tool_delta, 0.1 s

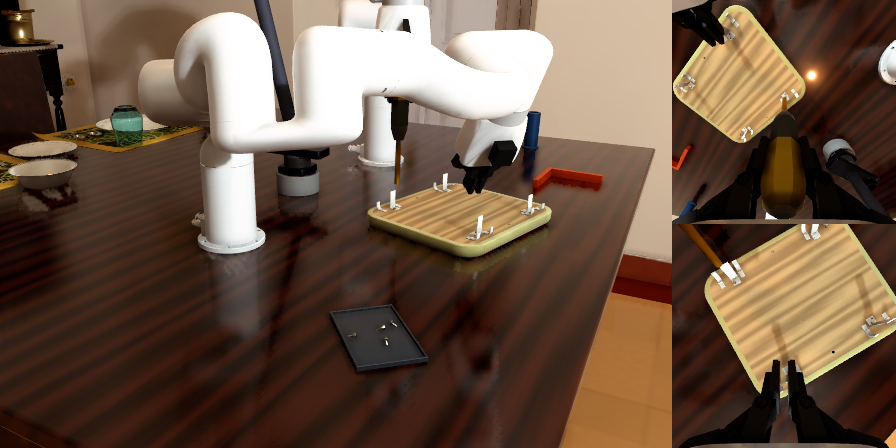R 248 323 1079, -12 88 45, 97 1 24, 8. L 122 185 1207, 1 100 -1, -100 0 -5, 31. Camera 454, 0 35 93, 100 0 0

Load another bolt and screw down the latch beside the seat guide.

R466464477500492502501 L500500499500500500469
